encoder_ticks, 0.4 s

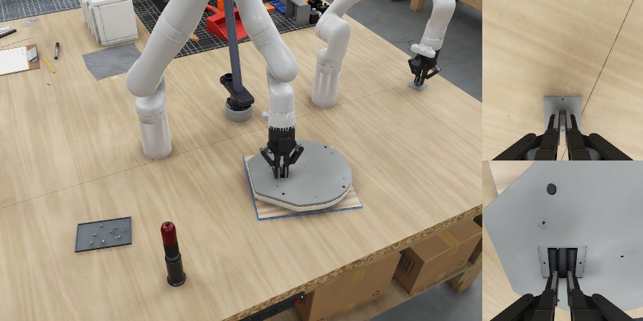R joints 52 34 1 115 31 29 85, 387 -45 831, 26 -8 -96, 29 96 -1, 12. L joints -97 42 -26 114 33 32 117, 139 724 789, 0 -1 -100, -94 -35 1, 7. Camera 1199 -571 1741, -67 32 -67, 44 90 0
2641,2431,2059,3357,2397,2377,3015,12,945,2522,1749,3342,2427,2418,3379,7

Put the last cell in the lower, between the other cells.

2641,2431,2059,3357,2397,2377,3015,27,945,2522,1749,3342,2427,2418,3379,0
